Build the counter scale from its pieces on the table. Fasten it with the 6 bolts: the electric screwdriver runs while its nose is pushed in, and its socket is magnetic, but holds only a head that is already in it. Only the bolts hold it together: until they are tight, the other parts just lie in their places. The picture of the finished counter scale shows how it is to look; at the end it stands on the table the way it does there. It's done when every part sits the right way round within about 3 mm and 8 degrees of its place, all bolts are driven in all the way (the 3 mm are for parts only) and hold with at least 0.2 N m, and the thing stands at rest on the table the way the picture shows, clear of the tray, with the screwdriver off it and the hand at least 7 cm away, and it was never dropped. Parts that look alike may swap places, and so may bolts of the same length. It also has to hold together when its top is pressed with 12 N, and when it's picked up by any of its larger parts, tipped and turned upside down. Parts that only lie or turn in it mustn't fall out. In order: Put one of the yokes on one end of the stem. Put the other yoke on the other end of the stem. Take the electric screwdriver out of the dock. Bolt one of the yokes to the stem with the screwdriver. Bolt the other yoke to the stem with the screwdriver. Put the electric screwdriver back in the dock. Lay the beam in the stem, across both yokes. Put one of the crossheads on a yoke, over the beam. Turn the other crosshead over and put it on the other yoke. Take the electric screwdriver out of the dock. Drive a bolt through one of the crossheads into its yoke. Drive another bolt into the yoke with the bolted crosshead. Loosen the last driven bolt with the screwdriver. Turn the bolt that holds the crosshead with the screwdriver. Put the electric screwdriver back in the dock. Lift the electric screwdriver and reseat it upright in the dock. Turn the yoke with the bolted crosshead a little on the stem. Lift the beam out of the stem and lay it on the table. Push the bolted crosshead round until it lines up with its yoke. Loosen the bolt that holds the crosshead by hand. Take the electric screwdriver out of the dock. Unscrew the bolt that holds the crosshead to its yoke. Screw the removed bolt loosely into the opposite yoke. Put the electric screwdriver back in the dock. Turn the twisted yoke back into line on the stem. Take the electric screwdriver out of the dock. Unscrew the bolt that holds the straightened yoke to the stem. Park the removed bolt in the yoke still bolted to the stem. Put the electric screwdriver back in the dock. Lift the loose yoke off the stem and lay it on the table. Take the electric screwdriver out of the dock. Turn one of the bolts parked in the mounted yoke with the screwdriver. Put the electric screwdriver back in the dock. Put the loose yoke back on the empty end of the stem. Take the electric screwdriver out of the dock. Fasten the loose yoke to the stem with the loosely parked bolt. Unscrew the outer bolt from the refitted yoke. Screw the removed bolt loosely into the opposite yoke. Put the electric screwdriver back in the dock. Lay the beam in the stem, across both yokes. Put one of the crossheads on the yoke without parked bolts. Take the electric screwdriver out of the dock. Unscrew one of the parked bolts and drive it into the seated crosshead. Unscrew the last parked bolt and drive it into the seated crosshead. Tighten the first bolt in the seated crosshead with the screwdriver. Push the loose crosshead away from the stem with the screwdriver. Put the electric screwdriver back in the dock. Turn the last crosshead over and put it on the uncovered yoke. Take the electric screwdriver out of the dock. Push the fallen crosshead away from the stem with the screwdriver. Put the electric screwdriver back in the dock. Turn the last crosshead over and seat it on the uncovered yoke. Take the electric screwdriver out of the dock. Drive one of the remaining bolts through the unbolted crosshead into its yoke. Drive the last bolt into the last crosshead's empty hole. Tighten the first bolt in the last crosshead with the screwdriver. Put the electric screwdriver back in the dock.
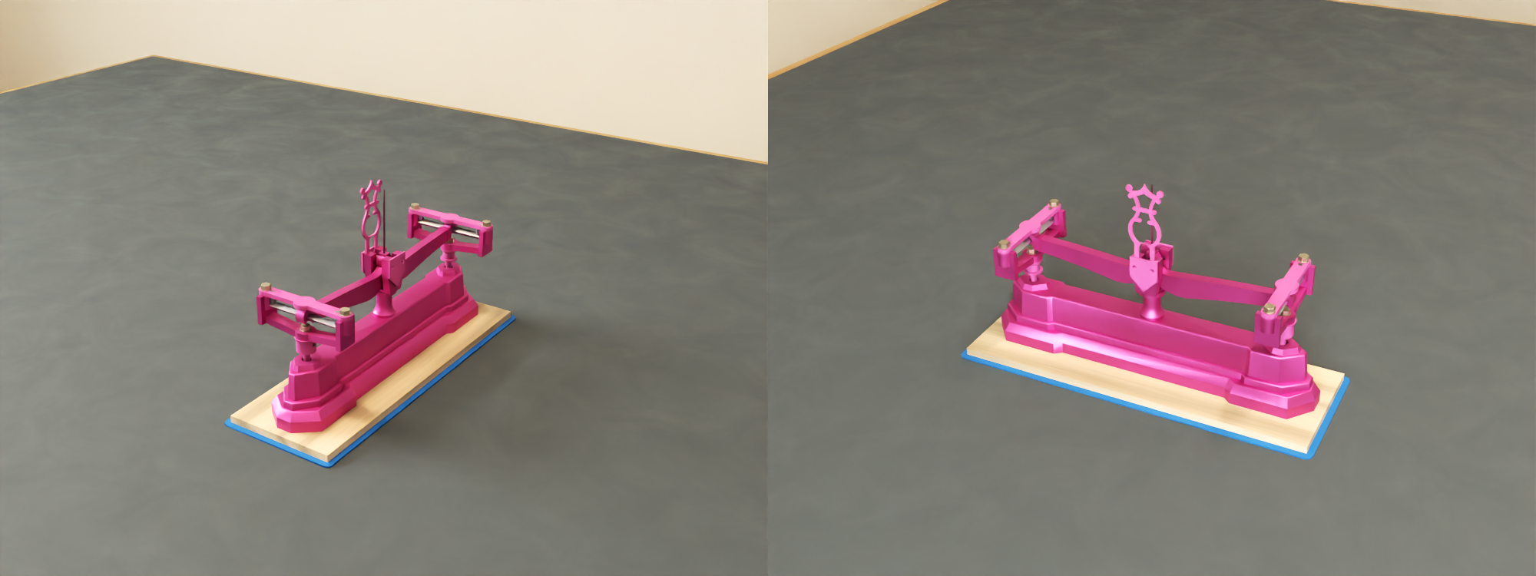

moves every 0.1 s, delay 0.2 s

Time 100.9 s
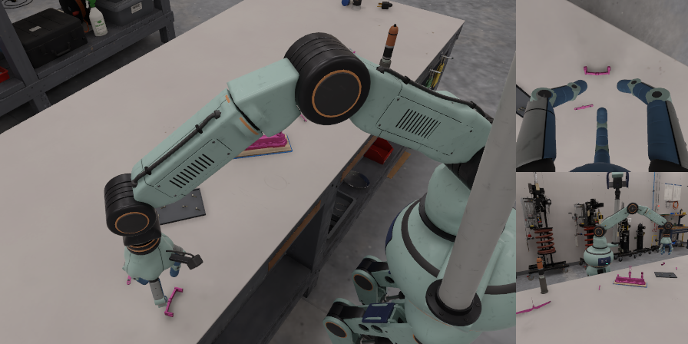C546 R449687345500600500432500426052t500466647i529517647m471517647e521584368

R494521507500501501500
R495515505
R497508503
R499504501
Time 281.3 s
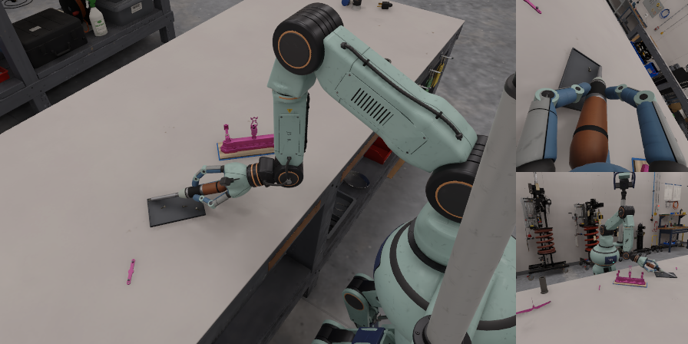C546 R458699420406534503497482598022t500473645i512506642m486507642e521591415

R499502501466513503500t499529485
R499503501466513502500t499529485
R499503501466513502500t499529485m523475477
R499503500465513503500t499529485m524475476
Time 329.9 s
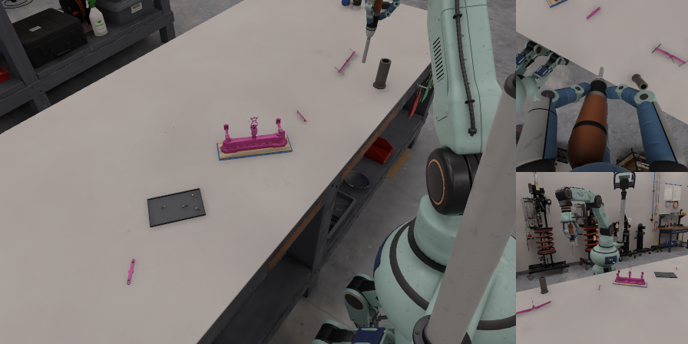C546 R580629521496600497559505580021t500473645i512506643m487507642e583569436

Rt499530484
Rt499530484
Rt499530484
Rt499530483
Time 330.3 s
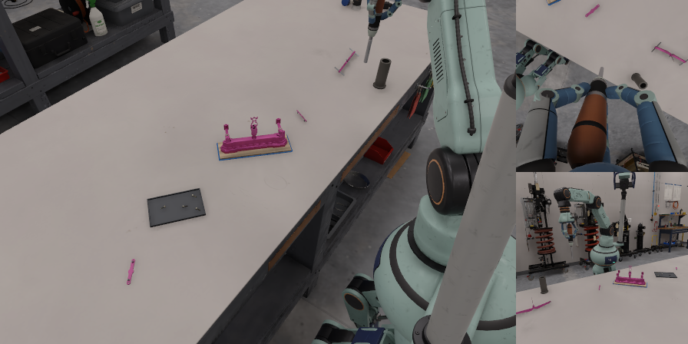C546 R581629521496600497559505580021t500473645i513506643m487507642e583569436

Rt499530483
Rt499530483 B500498500
Rt499530483 B500493500
Rt499530483 B500488500
Rt499530483 B500483500
Rt499530483 B500478500
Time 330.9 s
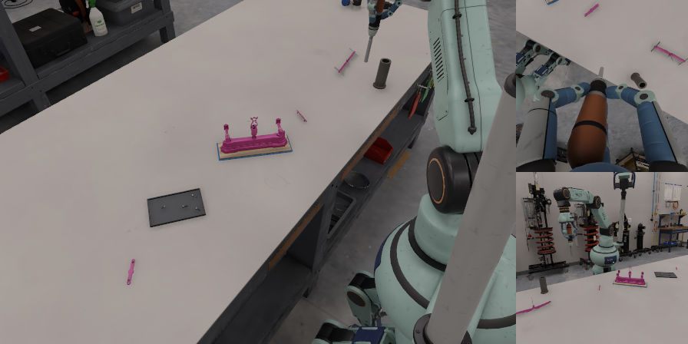C546 R581628523496600497559505580021t500472645i513506643m487507642e584569437

R500499500t499530483 B500473500
Rt499530484 B500470500
Rt499530484 B500467500
Rt499530484 B500465500
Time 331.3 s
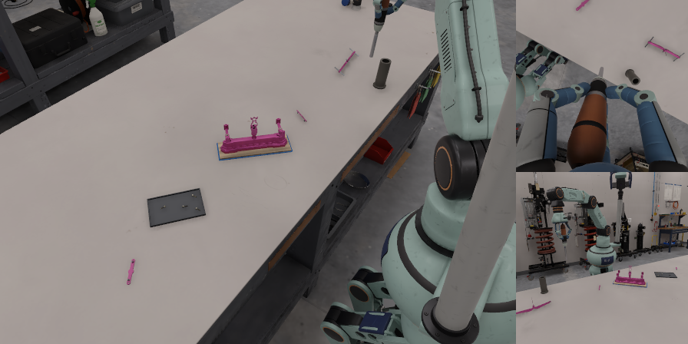C546 R589629532496600497559505580021t500472645i513506643m488507642e592569447

Rt499530483 B500465500
Rt499530484 B500465500
Rt499530484m519476481 B500465501
Rt499530484 B501467501
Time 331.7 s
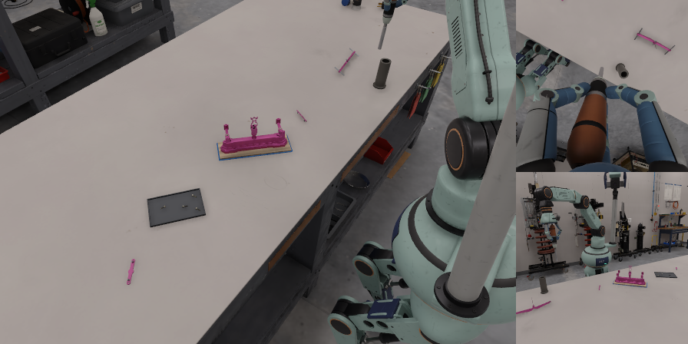C546 R598629545496600497559505580021t500472645i513506643m488507642e601569460

Rt499530484 B501469500
Rt499530483 B500473500
Rt499530483 B500477500
Rt499530484 B500481500
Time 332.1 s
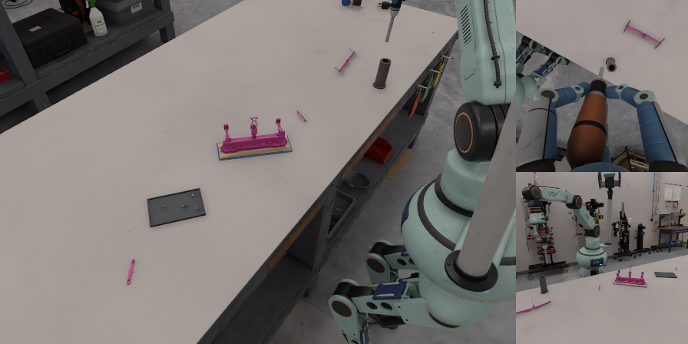C546 R605629555496600496559505581021t500472645i513506643m488507642e607569469

Rt499530484 B500486500
Rt499530483 B500491500
Rt499530483
Rt499530483
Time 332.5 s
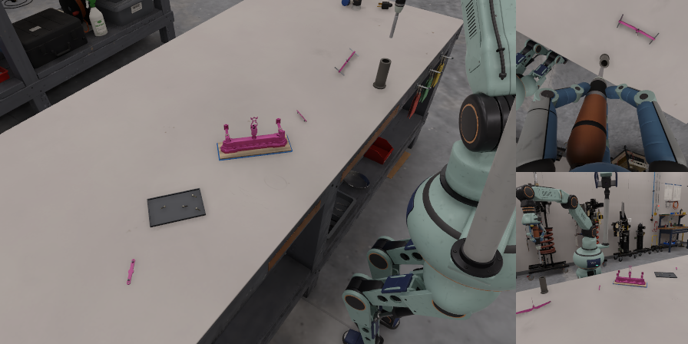C546 R610629562496600496559505581021t500472645i513506643m488507642e612569477

Rt499530483
Rt499530483
Rt499530483
Rt499530483
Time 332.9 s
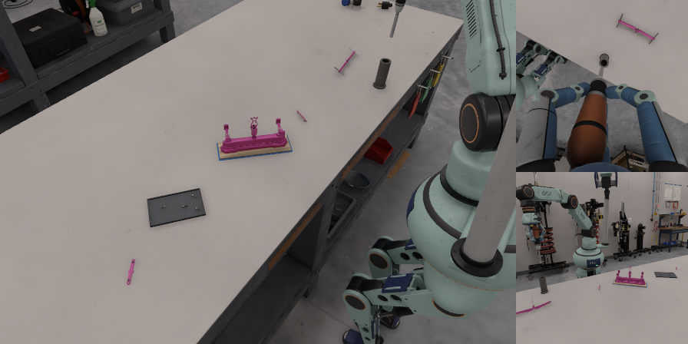C546 R609629561496600497559505581021t500472645i513506643m488507642e612569477

Rt499530483
Rt499530483
Rt499530483
Rt499530483
Rt499530483
Rt499530483
Rt499530483
Rt499530483
R500501500t499530483
R500505501t499530483
R501510502t499530483
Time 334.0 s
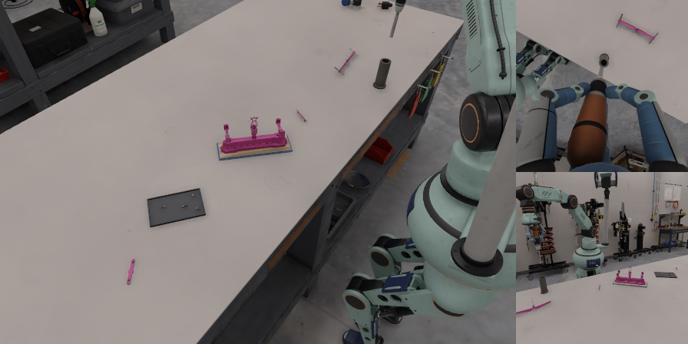C546 R609629562496600497559505581021t500472645i513506643m488507642e613569477

R502517502t499530483
R502522502t499530483
R501524503t499530484
R501520503t499530484
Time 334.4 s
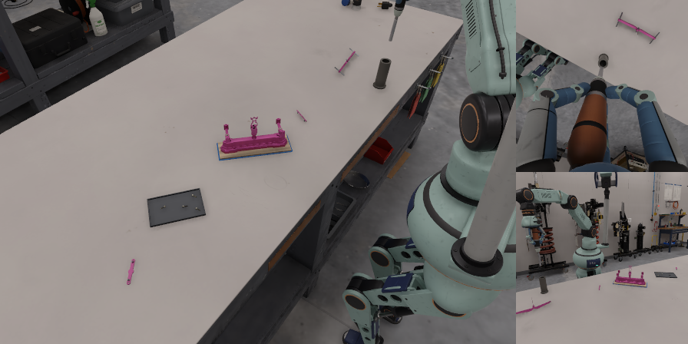C546 R610635562496600496559505580021t500472645i513506643m488507642e613570478

R501515501t499530484
R501508500t499530484
R500503500t499530484
Rt499530484
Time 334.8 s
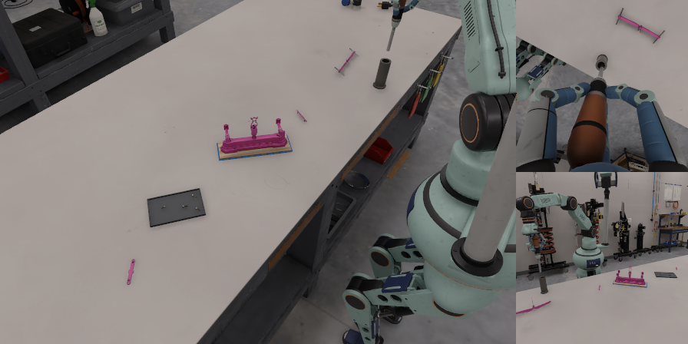C546 R610643563496600496559505580021t500472645i513506643m488507642e612572479

Rt499531484
Rt499531484
Rt499530484
Rt499531484m519476482
Rt499531484
Rt499531484
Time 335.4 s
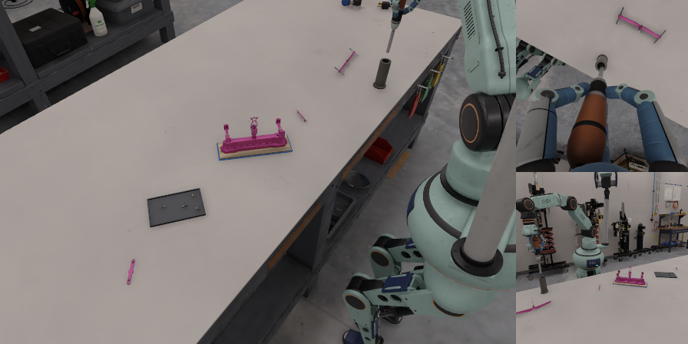C546 R610644564496600497559505581021t500472645i513506643m488507642e612572479

Rt499531483m519476481
Rt499531483
Rt499531483
Rt499531483
Rt499531483
Rt499531483
Rt499531483
Rt499531483
Rt499531483
Rt499531483
Rt499531483
Rt499531483i487486489
Rt499531483
Rt499531483
Rt499531483
Rt499531483
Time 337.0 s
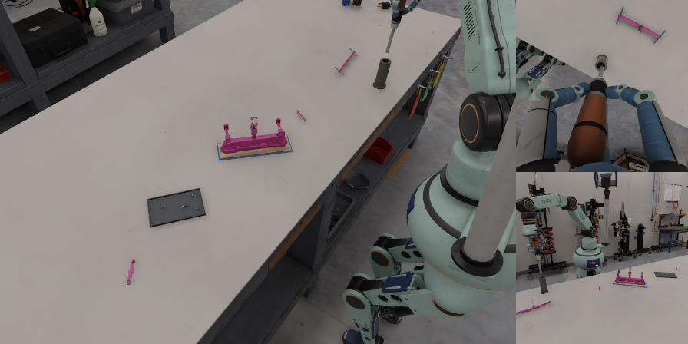C546 R610644564496600497559505581021t500472645i513506643m488507643e612572479

Rt499531483
R501500500t499531483
R501502499t499531483
R501504499t499531483
R500504498t499531483
R500505498t499531483m518476481
R500504499t499531483
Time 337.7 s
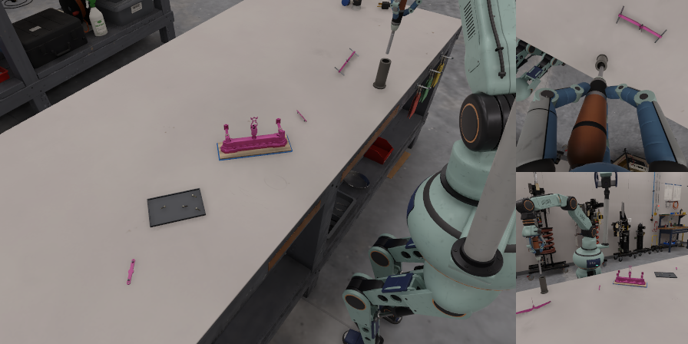C546 R611646563496600497559505580021t500472645i513506643m488507643e612571479

R501504499t499531483
R501504499t499531483
R501504498t499531483
R500504499t499531483
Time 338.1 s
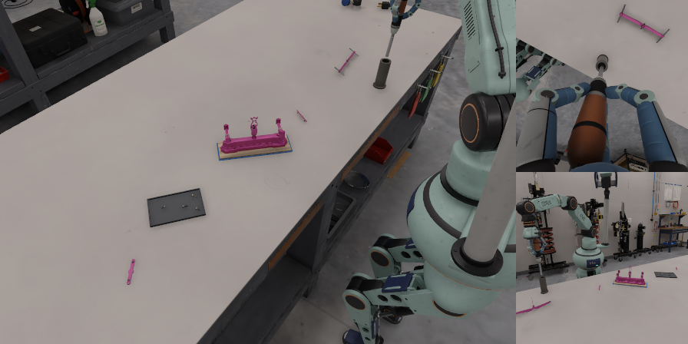C546 R611648563496600497559505581021t500472645i513506643m488507643e612571479

R500504500t499531483
R500505500t499531483
R500505499t499531483
R500505499t499531483
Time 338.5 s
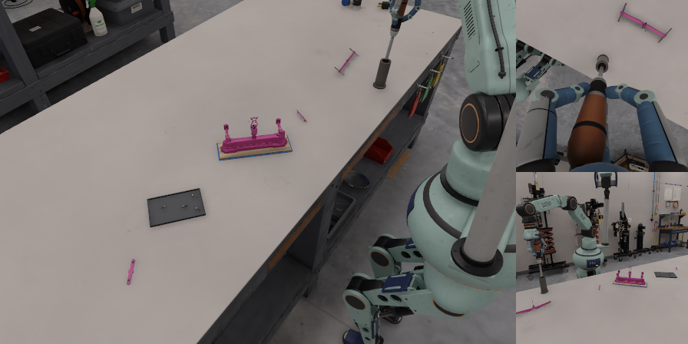C546 R611650562496600497559505581021t500472645i513506643m488507643e612572479

R500504500t499531483
R501504500t499531483
R500504500t499531483
R500504500t499531483
